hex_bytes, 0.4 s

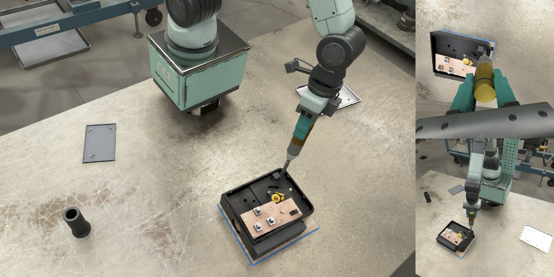R 280 573 476, -2 99 -11, 64 9 77, 32. Camera 829, 6 80 60, 100 -8 0

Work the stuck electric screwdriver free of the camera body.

8047F97F67FC7FF816FE2
